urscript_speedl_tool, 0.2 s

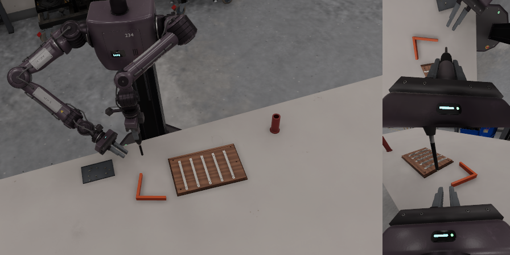R -409 1476 1173, 81 40 -43, -46 -4 -89, 14. L -323 1322 1156, 1 100 -1, 4 1 100, 32. Base. Camera 2324, -5 75 66, 100 7 0

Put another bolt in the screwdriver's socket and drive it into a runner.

speedl(in_tool([-0.056, 0.048, -0.053, 0.08, -0.92, -0.29]), a=5) # right
rq_move(236) # right
speedl(in_tool([-0.200, 0.043, 0.029, 0.00, 0.02, -0.91]), a=5) # left
rq_move(255) # left
set_base([0.000, 0.000, 0.00])
